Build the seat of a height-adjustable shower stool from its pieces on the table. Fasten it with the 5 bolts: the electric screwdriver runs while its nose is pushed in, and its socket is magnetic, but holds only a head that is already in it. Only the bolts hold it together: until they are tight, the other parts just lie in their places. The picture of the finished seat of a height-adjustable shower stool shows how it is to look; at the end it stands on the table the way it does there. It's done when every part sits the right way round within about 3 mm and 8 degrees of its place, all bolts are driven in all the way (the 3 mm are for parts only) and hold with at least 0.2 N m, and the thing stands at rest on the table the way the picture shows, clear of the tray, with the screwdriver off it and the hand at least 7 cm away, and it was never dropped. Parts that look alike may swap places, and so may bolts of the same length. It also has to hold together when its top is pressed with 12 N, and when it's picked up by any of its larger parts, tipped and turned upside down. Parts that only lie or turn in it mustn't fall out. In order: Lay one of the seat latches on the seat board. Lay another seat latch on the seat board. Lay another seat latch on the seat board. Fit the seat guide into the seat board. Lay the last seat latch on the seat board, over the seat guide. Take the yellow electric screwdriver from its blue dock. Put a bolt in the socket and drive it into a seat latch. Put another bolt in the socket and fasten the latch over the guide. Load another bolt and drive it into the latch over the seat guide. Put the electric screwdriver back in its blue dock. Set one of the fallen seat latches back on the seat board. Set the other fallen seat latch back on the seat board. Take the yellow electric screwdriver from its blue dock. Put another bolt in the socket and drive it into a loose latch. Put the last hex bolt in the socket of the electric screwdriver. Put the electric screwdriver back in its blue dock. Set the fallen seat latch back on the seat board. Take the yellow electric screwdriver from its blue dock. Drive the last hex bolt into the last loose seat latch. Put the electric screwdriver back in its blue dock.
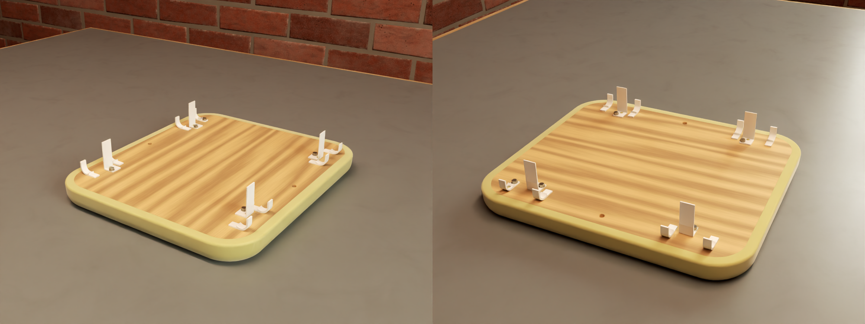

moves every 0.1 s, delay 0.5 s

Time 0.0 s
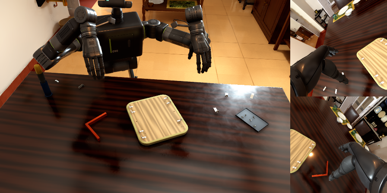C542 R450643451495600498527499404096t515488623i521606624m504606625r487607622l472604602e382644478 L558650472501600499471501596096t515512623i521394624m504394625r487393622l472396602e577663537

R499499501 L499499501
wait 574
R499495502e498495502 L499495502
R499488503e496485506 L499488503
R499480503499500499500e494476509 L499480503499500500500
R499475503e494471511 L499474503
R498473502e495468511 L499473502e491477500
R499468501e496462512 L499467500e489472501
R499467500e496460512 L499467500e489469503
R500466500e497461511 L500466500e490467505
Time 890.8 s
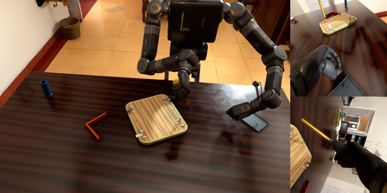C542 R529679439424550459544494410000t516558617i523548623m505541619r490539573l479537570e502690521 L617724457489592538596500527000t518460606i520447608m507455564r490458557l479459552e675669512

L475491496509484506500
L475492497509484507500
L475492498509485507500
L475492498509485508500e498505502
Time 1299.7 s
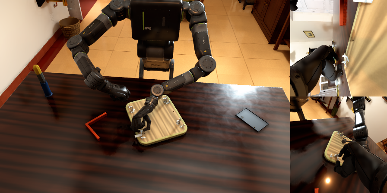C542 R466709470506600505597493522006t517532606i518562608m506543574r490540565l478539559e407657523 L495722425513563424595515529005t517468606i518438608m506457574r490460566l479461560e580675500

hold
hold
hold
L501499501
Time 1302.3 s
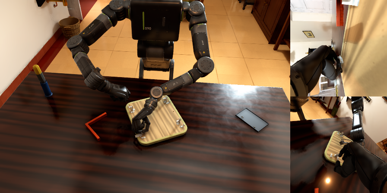C542 R466709470506600505597493522006t517532606i518562608m506543574r490540565l478539559e407657523 L495725425513563424595515529000t518461606i519449608m507456571r490460563l479461557e579677501

L502485501501500500500m500500497l500499498
L504486503504499501500m500499498
L507490506508500503500m500499498r499499499l500499499
L510493508513500505500l500499499
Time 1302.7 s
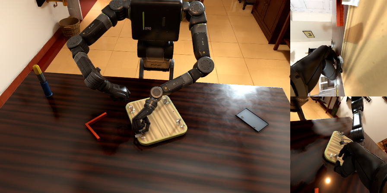C542 R466709470506600505597493522006t517532606i518562608m506543574r490540565l478539559e407657523 L495725425513563424595515529000t518461606i519449608m507456568r490460560l479461554e579677501

L513496510516500505500r499498499
L513496511517500506500
L513497512517500506500
L513498512518500506500
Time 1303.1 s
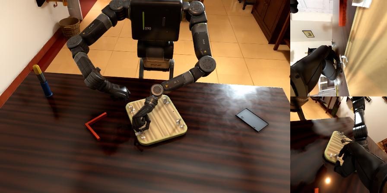C542 R466709470506600505597493522006t517532606i518562608m506543574r490540565l478539559e407657523 L495721426513565425594515530000t518461606i519449608m507456564r490459557l479459552e581675500

L513498511518500506500
L513499511518500506500
L513499511518500506500e512480494
L513499511518500506500
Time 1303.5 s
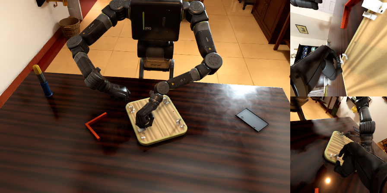C542 R466709470506600505597493522006t517532606i518562608m506543574r490540565l478539559e407657523 L500720430508580441593515533000t518461606i519449608m507455563r490457556l478458551e588669497

L513499511518500506500
L512500512518500506500
L513501511518500506500
L512501511518500506500
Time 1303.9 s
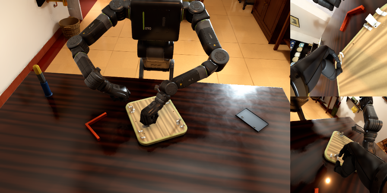C542 R466709470506600505597493522006t517532606i518562608m506543574r490540565l478539559e407657523 L505720435500593463592514537000t518461606i519449608m507455563r490457556l478458551e594662495

L512502512518500506500
L512503513518500506500
L513503513518500506500
L513503512518500506500i501506496
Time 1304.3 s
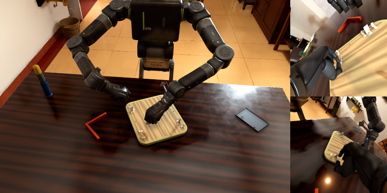C542 R466709470506600505597493522006t517532606i518562608m506543574r490540565l478539559e407657523 L509721440493599485591512539000t518461606i519449608m507455563r490457556l478458551e599656494

L512502511517500506500
L512502512517500506500
L512503512517500505500
L512503511516500505500
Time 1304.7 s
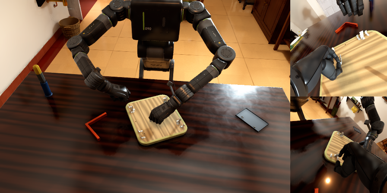C542 R466709470506600505597493522006t517532606i518562608m506543574r490540565l478539559e407657523 L515722445484598513590509543000t518461606i519449608m507455563r490457556l478458551e601660497

L509503509513500504500
L506505505508500503500e494503500
L502506503
L501503501501500500500
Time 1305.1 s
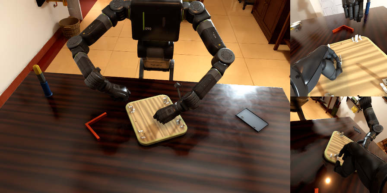C542 R466709470506600505597493522006t517532606i518562608m506543574r490540565l478539559e407657523 L520723451475589537589506545000t518461606i519449608m507455563r490457556l478458551e601664499

hold
hold
hold
hold
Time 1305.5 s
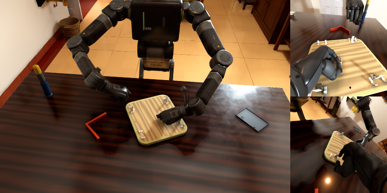C542 R466709470506600505597493522006t517532606i518562608m506543574r490540565l478539559e407657523 L523725455470579553589503546000t518461606i519449608m507455563r490457556l478458551e599667500

hold
L500500501
L501501501
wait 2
L500499501
hold
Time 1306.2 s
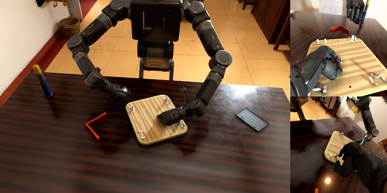C542 R466709470506600505597493522006t517532606i518562608m506543574r490540565l478539559e407657523 L523726455470579554589503546000t518461606i519449608m507455563r490457556l478458551e599667500

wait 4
L500499501
L500500501
hold
L500499501
hold
hold
hold
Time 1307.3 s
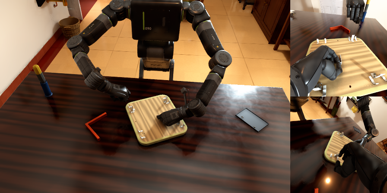C542 R466709470506600505597493522006t517532606i518562608m506543574r490540565l478539559e407657523 L523727455470579554589503546000t518461606i519449608m507455563r490457556l478458551e598667500

hold
hold
hold
hold
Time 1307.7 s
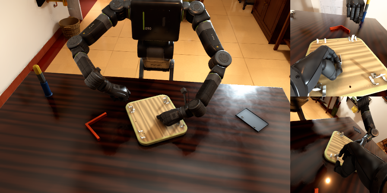C542 R466709470506600505597493522006t517532606i518562608m506543574r490540565l478539559e407657523 L523727455470579554589503546000t518461606i519449608m507455563r490457556l478458551e598668500

L500500501
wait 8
Lt500497499i500503498
Lt500499500i500501500
Lt500501500i500499500
Lt500502500i500498500
Lt500502500i500498500
Lt500503500i499497500
Lt500507501i499491500m500501504r500501502l500501502
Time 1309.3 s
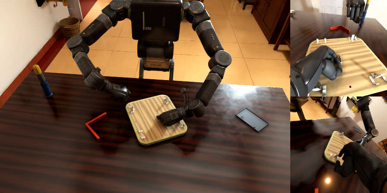C542 R466709470506600505597493522006t517532606i518562608m506543574r490540565l478539559e407657523 L523727455470579554589503546000t518461606i519449608m507455563r490457556l478458551e598668500

Lt500505501m500501506r500502506l501503503
Lt500502500m500500506r500501505l501502505
Lm499500506
L502495499m499500505r500500502l500500502
L503488496m500500504r500500502l500500502
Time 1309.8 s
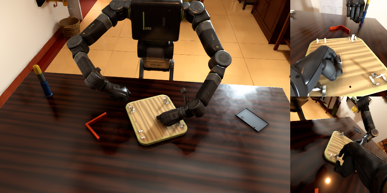C542 R466709470506600505597493522006t517532606i518562608m506543574r490540565l478539559e407657523 L523727455470579554589502546000t517465606i519445608m507455563r490457556l478458551e598668500

L504484494m500500502r500500502
L504485494r500500502l500500502
L503489496r500500502
L502493498l500500502
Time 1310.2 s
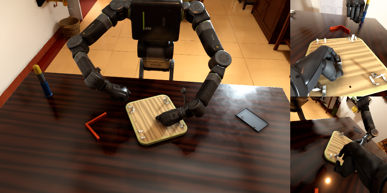C542 R466709470506600505597493522006t517532606i518562608m506543574r490540565l478539559e407657523 L523727455470579554589503546005t517468606i518438608m506456571r490459561l479461556e598668500

Lr500501501
hold
Lr500501501
hold
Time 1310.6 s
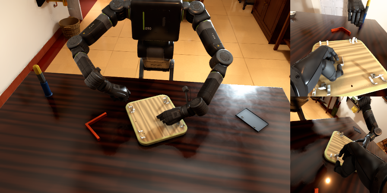C542 R466709470506600505597493522006t517532606i518562608m506543574r490540565l478539559e407657523 L525722452470579554589503546005t517468606i518438608m506456574r490459564l478461558e599665499

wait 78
R495499501 L500495501499498499500
R485499503 L501489502498493497500
R476500504 L502484503497488495500
R470500505 L502481504497485493500
R472500504e490494508 L501480505496483493500e528475505
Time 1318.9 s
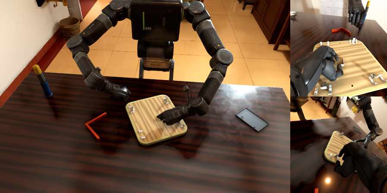C542 R466709470506600505597493522006t517532606i518562608m506543574r490540565l478539559e407657523 L525721452470579554589503546005t517468606i518438608m506456574r490460566l478461560e599665499

R479499503 L502481505496483493500
R488499502 L502483505496483493500
R496499501 L502486505496483493500
L501488505496483493500
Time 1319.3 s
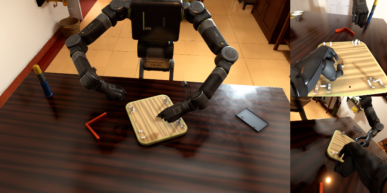C542 R459709471506600505597493522006t517532606i518562608m506543574r490540565l478539559e404657526 L525717452468582548583499556005t517468606i518438608m506456574r490460566l478461560e606662500

L501491504496483493500
L501495504496483493500
L501497504496482493500
L501498504496482493500
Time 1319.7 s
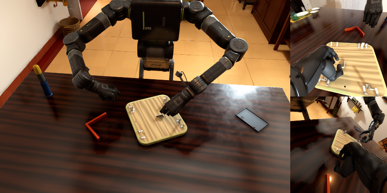C542 R451709472506600505597493522006t517532606i518562608m506543574r490540565l478539559e401655529 L526709454467588534566495575005t517468606i518438608m506456574r490460566l478461560e616651502

L500498504496482493500
L499499504496483492500
L499500504496483492500
L500500503496483493500
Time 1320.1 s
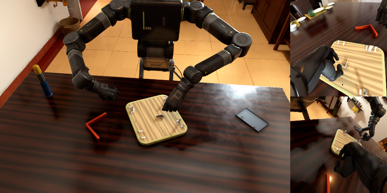C542 R451709472506600505597493522006t517532606i518562608m506543574r490540565l478539559e401655529 L526707455470593521545494589005t517468606i518438608m506456574r490460566l478461560e620644502

L500502504496483493500
L500506504496483492500e480507489
L500509504496483492500
L500511504496483492500t500501500i499499500
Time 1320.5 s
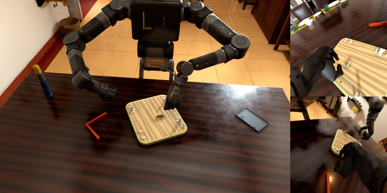C542 R451709472506600505597493522006t517532606i518562608m506543574r490540565l478539559e401655529 L526707457476597508521497598005t517468606i518438608m506456574r490460566l478461560e618646502

L500514505496482492500
L500517505496483493500
L500519504496484493500
L500517503497486494500
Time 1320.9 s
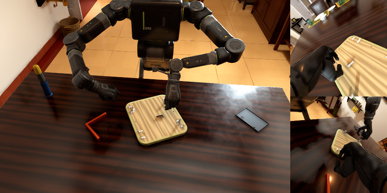C542 R451709472506600505597493522006t517532606i518562608m506543574r490540565l478539559e401655529 L526709458486599498495501600005t517468606i518438608m506456574r490460566l478461560e611650498

L500513503498489495500e479509497
L500507502498494497500
L500502501
hold
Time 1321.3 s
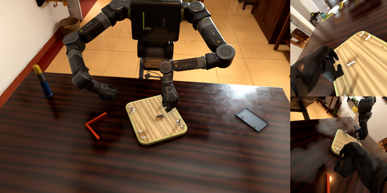C542 R451709472506600505597493522006t517532606i518562608m506543574r490540565l478539559e401655529 L526715459498599490471509595007t517469606i518437608m506456574r490460566l478461560e600656495

hold
hold
hold
hold
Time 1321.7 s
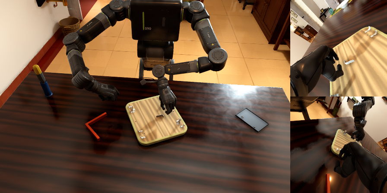C542 R451709472506600505597493522006t517532606i518562608m506543574r490540565l478539559e401655529 L526720459505599487459514590007t517469606i518437608m506456574r490460566l478461560e592660494

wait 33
L500500500
L494503498500501500500
L486508495500503500500
L486511495500503500500
L492512498
L498511500500501500500
L500509500
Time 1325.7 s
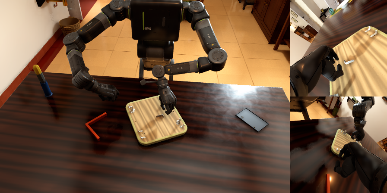C542 R451709472506600505597493522006t517532606i518562608m506543574r490540565l478539559e401655529 L526720459505599487459514590007t517469606i518437608m506456574r490460566l478461560e591660494

L501505500
hold
hold
hold
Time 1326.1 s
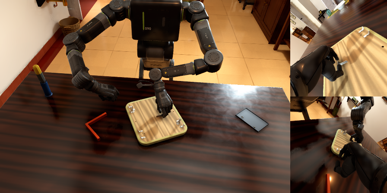C542 R451709472506600505597493522006t517532606i518562608m506543574r490540565l478539559e401655529 L521725457505599487462514592007t517469606i518437608m506456574r490460566l478461560e587663494

hold
Lt500499500i500502500
Lt500495500i501505500
Li501505500
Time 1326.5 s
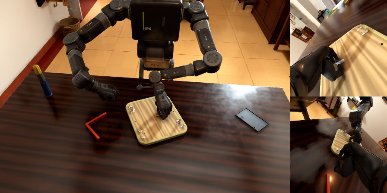C542 R451709472506600505597493522006t517532606i518562608m506543574r490540565l478539559e401655529 L521728457505599487463514592007t517469606i518437608m506456574r490460566l478461560e586664494

Li500505500
Li500505500
Lt500499500i500505500
Lt500498500i501505499
Lt500497500
Lt500497500
Lt500501500
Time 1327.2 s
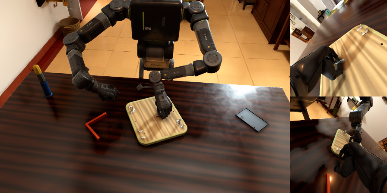C542 R451709472506600505597493522006t517532606i518562608m506543574r490540565l478539559e401655529 L521728457505599487463514592000t517464606i518442608m506456574r490460566l478461560e586664494

Lt500499498i500503498r500500499l501500499
Lt501496497i501505497m500500497r500500497l501500497
Lt501494497i501505497
Lt501495498m500500497r500500497l501500497
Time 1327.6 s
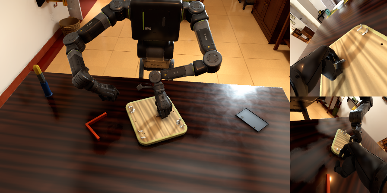C542 R451709472506600505597493522006t517532606i518562608m506543574r490540565l478539559e401655529 L521728457505599487463514592000t517462606i519447608m506457574r490460566l478461560e586664494

Li501505498m500500497r500500497l501500497
Lt501495498m500500497
Lm500500497r500500497l500500498
L501495501t501494498i500506497m500500497l500500498
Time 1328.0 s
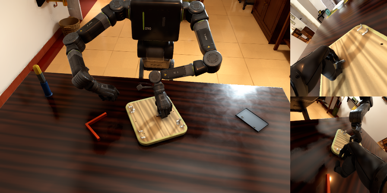C542 R451709472506600505597493522006t517532606i518562608m506543574r490540565l478539559e401655529 L521728457505599487463514592000t517462605i519449607m506457573r490460565l479461559e586664494

L501488500t501494497m500500497r500499497l500499498
L502482500m500500497l500499498e503490496
L501481500m500499498r500499498
L501486500m500499498r500499498l500499499
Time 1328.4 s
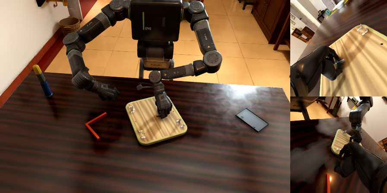C542 R451709472506600505597493522006t517532606i518562608m506543574r490540565l478539559e401655529 L521728457505599487463514592000t518461606i520449608m506456569r490460561l479461555e586664494

L501493501r500499499
Lr500499499l500499499
Lr500498499
hold
